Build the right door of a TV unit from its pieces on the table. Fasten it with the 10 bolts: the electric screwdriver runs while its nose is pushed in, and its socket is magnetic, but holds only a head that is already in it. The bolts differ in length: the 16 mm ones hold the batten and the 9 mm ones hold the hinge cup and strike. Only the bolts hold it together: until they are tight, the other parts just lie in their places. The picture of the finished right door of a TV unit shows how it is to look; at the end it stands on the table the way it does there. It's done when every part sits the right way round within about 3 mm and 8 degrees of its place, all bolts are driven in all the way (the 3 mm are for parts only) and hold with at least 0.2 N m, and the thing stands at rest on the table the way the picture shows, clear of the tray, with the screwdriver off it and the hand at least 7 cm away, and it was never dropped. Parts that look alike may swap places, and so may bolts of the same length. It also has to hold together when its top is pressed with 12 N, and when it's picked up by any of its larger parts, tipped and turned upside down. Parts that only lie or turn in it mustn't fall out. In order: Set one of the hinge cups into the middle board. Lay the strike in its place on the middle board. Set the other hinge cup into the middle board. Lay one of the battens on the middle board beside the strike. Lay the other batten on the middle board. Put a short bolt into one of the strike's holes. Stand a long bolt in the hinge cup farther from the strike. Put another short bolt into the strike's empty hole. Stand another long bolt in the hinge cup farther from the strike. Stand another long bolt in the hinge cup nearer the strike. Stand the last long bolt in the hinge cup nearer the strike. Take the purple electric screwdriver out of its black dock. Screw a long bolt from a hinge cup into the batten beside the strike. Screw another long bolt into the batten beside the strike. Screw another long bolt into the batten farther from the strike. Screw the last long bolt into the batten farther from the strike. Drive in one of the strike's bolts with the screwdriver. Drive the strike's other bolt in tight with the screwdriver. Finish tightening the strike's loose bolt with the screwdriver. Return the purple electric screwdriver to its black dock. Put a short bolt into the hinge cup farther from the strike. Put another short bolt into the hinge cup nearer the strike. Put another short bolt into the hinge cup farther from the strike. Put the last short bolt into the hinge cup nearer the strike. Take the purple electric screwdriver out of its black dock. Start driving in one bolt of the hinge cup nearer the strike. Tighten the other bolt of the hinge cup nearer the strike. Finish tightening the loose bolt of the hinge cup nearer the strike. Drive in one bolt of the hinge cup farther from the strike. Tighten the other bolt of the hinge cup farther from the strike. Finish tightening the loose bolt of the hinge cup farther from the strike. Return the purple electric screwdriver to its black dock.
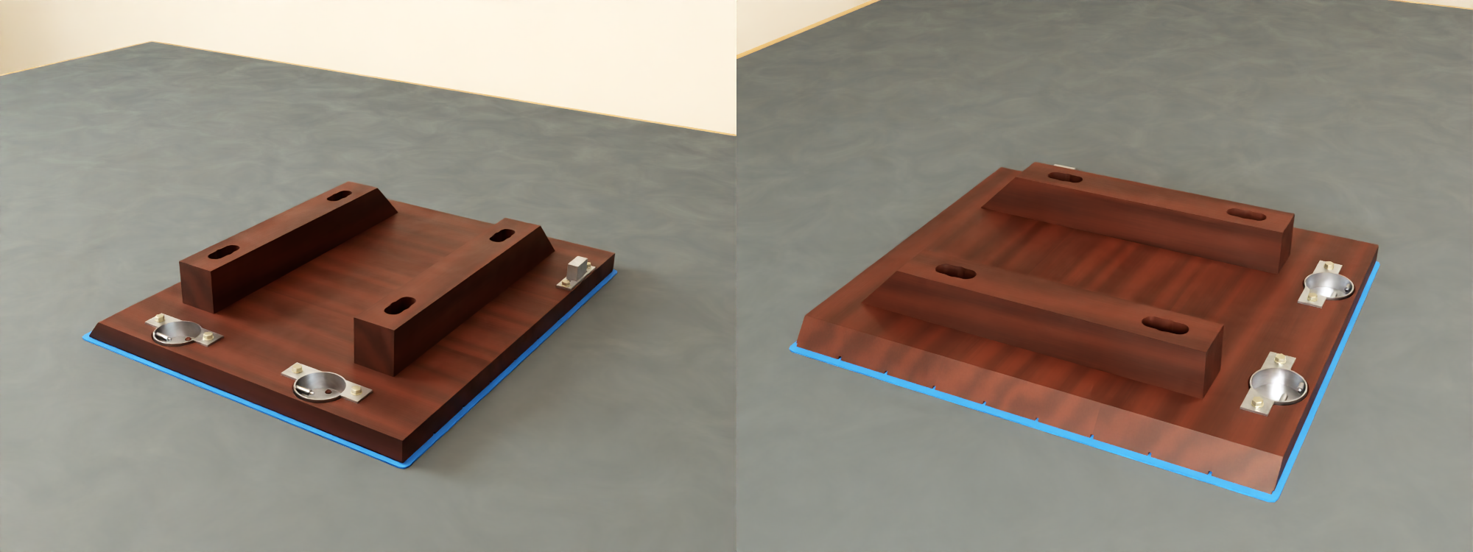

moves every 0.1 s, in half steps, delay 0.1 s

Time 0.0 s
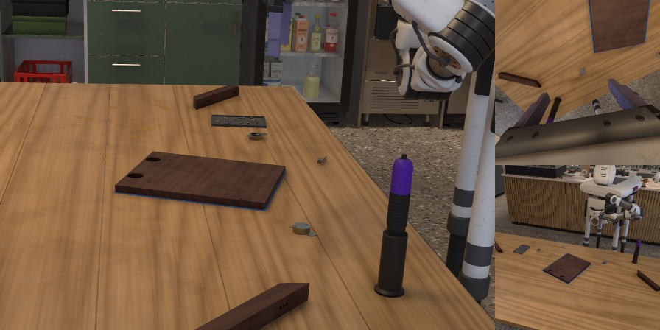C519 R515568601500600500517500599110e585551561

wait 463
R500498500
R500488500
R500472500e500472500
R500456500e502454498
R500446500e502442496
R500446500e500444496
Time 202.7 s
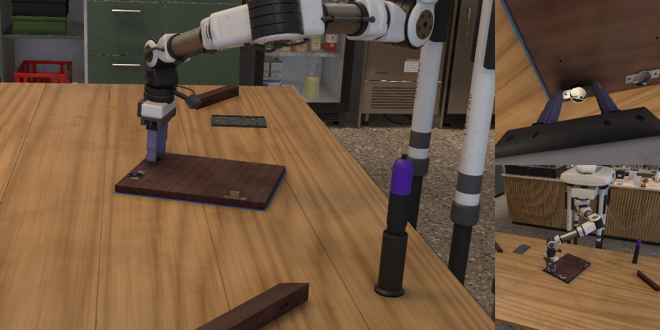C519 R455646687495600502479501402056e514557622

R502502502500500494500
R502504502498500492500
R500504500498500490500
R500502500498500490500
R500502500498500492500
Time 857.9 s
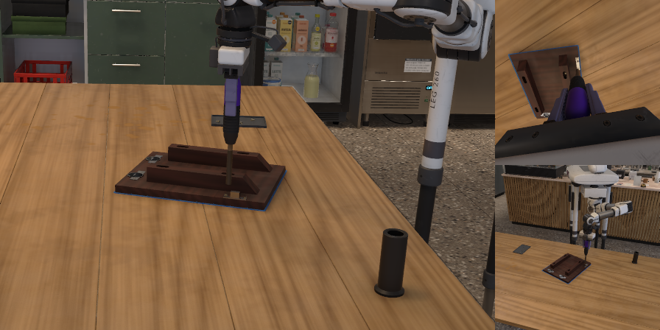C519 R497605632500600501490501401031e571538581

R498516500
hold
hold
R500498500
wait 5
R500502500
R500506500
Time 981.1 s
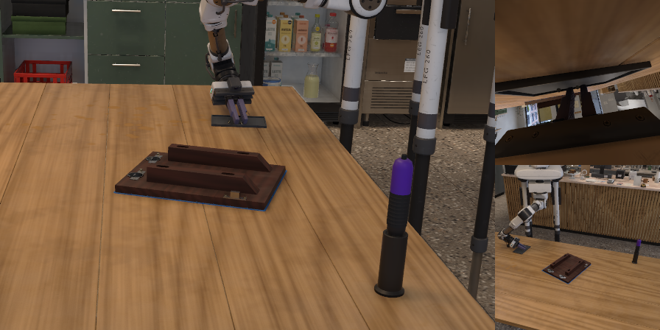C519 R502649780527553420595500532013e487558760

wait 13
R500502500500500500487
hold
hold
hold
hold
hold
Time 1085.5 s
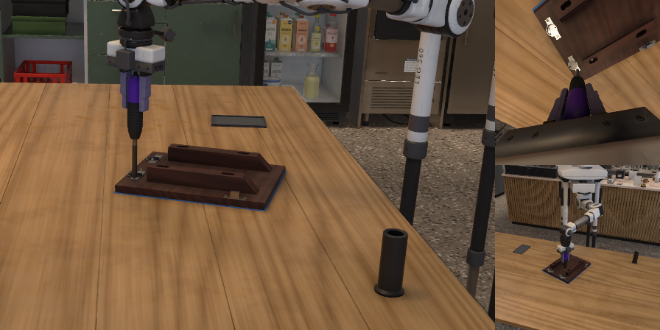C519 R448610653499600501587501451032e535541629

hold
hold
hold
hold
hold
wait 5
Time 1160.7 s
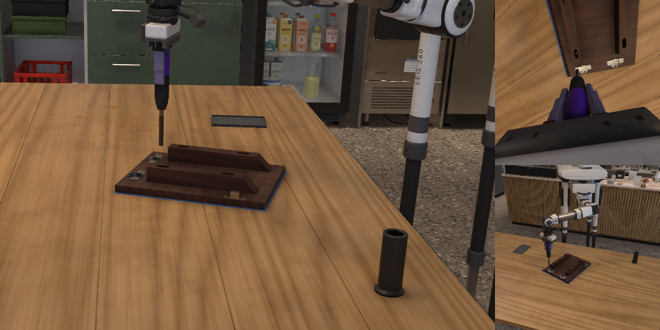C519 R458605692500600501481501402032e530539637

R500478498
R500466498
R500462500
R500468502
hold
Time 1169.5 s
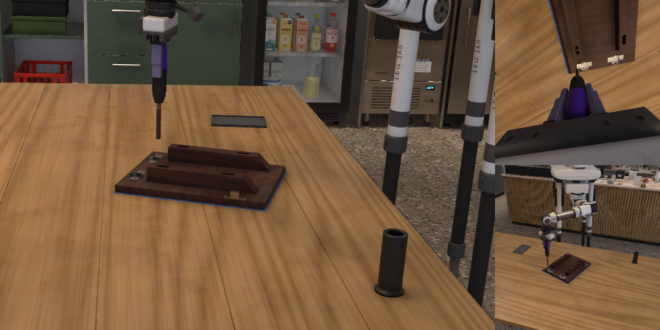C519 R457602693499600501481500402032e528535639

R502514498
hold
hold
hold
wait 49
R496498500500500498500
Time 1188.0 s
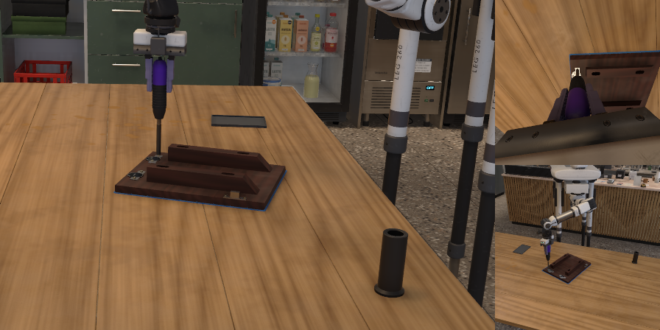C519 R456610693500600500600500498032e528529642

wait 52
R500502500
R502508500
R502514500
R500514500
R500512500
R500512500
R500512500
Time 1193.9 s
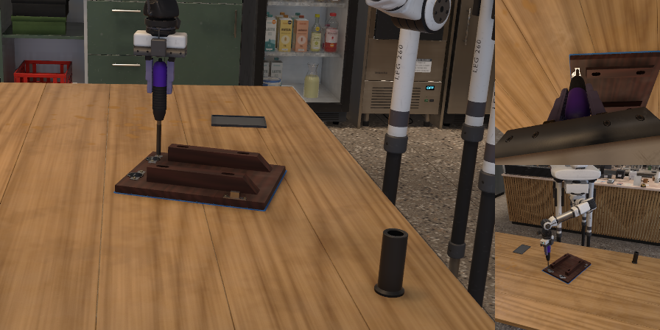C519 R456611693500600500600500498032e527530642

R500514498
hold
hold
R500514500
hold
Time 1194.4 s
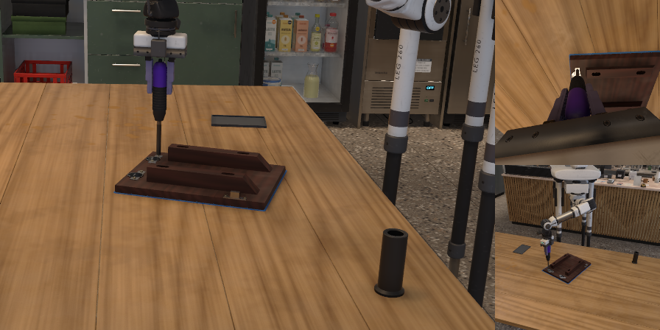C519 R456611693500600500600500498032e527530642

R500516500
hold
hold
hold
hold
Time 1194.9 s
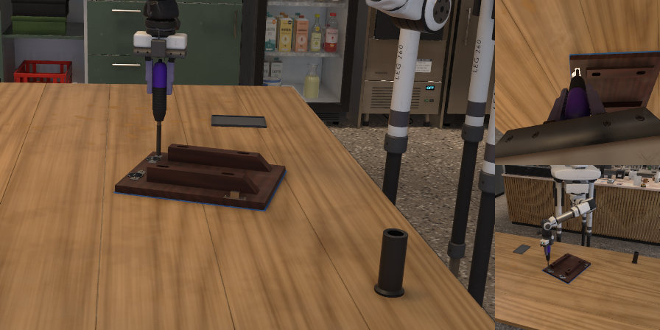C519 R456611693500600500600500498032e527530642

hold
hold
hold
hold
hold
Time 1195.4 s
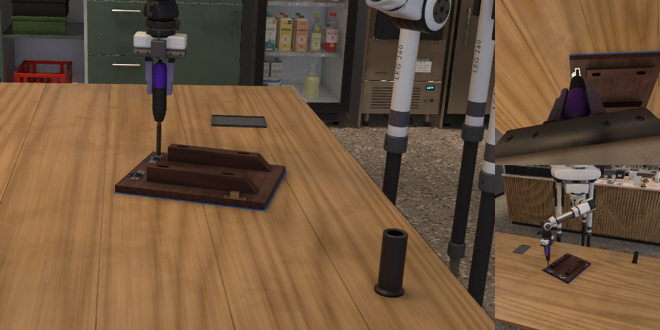C519 R456612693500600500600500498032e527530642

R500516500
hold
hold
hold
hold
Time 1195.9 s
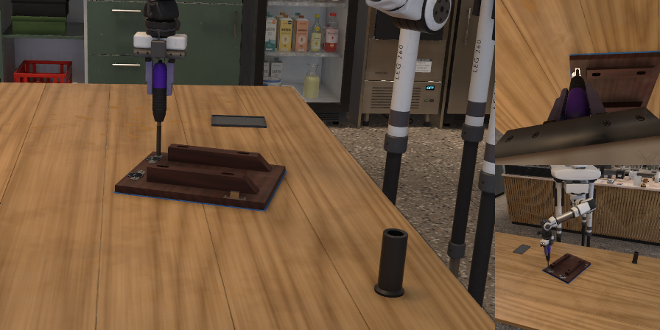C519 R456612693500600500600500498032e527530642

hold
hold
hold
hold
R500514500
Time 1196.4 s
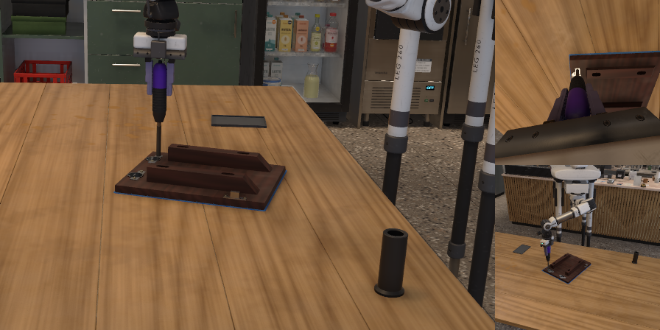C519 R456612693500600500600500498032e527530642

R500516498
hold
hold
R500514500
hold
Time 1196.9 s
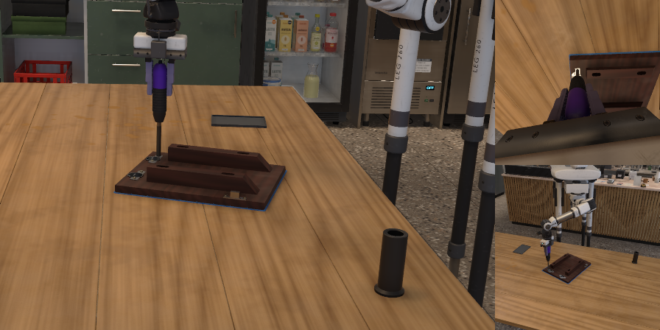C519 R456612693500600500600500498032e527530642

hold
hold
Re498488508
hold
hold
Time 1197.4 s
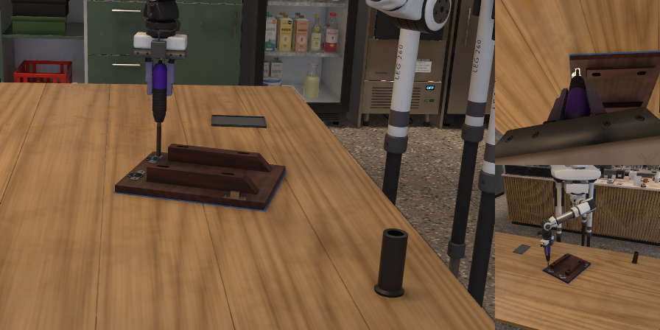C519 R456612693500600500600500498032e527529643

hold
hold
hold
hold
hold
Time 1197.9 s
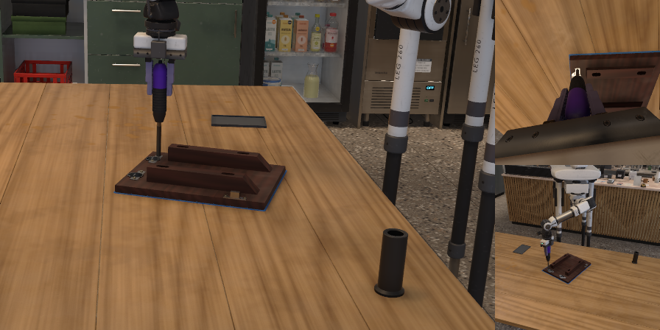C519 R456612693500600500600500498032e527528643

hold
hold
hold
R500510500
R500504500
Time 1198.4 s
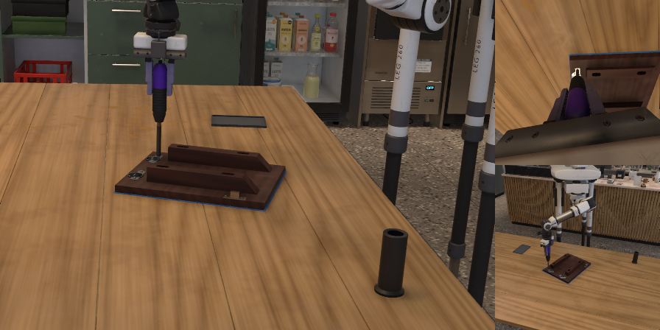C519 R456612693500600500600500498032e527528643

R498494500
R498484500e502502496
R496476492e506510488
R495462476
R495460460
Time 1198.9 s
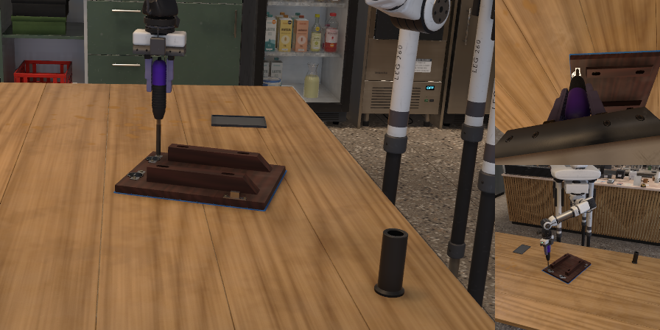C519 R455609693500600500600500498032e528529642

R491464454
R491482464
R496504480
R500512494
hold
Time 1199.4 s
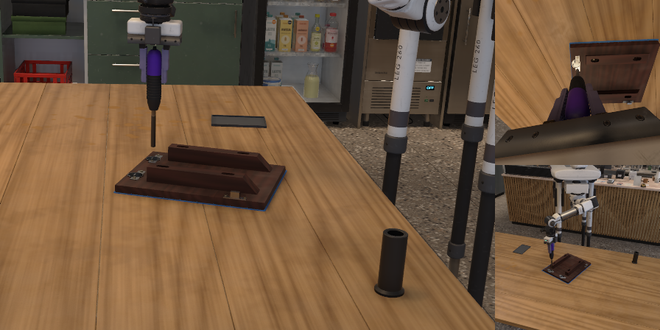C519 R453603684500600500600500498032e531528639

hold
hold
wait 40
R500502498
R500510496
R502518494
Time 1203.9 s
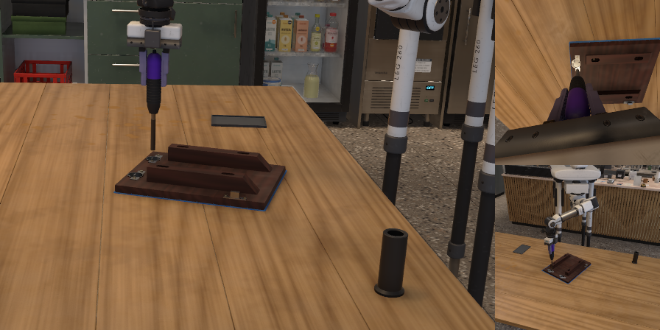C519 R453605683500600500600500498032e531528639

R502522494
R502518496
R500510498
hold
hold
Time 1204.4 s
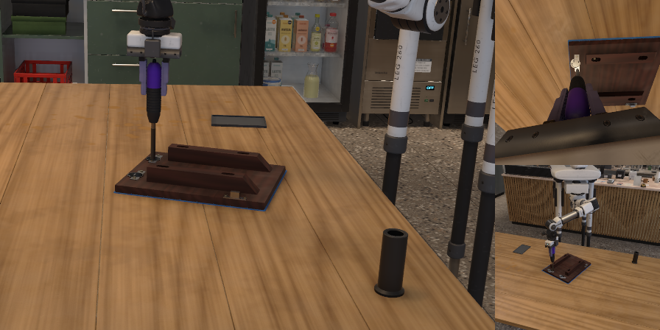C519 R454610682500600500600500498032e531530638

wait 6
R500502500
R500508500
R502512500
R502514500
R502514500
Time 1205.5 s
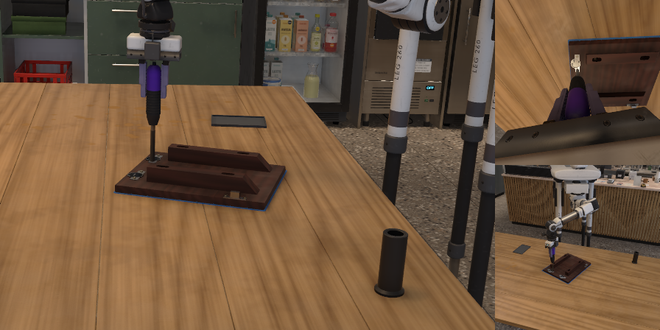C519 R454611682499600500600501498032e530531638

R500514500
R500512500
R500512500
R502514500
hold
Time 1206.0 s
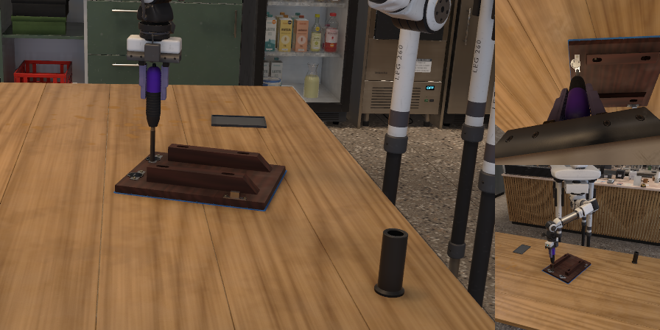C519 R453612682499600500600501498032e530532638

R502514500
hold
R500516500
hold
hold
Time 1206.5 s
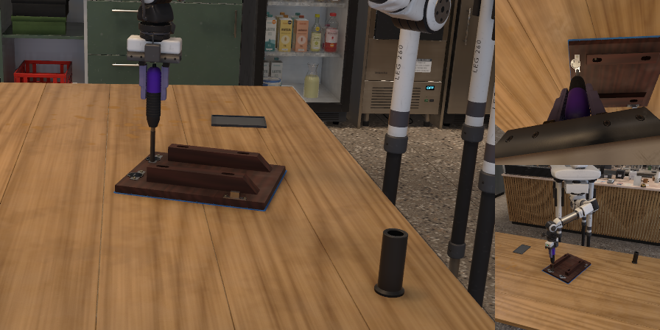C519 R453612682499600500600501498032e530532638

hold
hold
R502516500
hold
hold
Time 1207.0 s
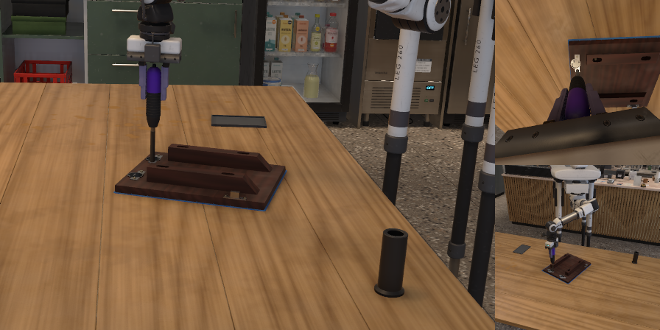C519 R454612682499600500600501498032e530532638

hold
hold
hold
hold
hold
hold
hold
hold
hold
hold
Re498500502
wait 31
